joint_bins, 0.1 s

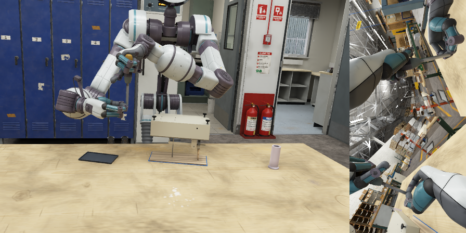R joints 40 27 1 80 103 -70 23, 757 -248 263, -16 99 -2, 98 15 -14, 0, tips 24 50 133, 28 65 136, 9 55 86. L joints 76 3 -62 95 -7 -69 -14, 819 -220 406, 87 34 -37, -40 91 -11, 0, tips 85 -117 98, 31 -42 84, 7 -45 73. Torso joints 517. Base. Camera 1963 -282 532, -95 18 -24, 17 98 6

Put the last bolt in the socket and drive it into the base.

128 128 128 127 128 128 127 0 128 128 128 128 128 128 128 128 127 128 128 128 128 128 128 128 0 128 128 128 128 128 128 128 128 128 128 128 128 128
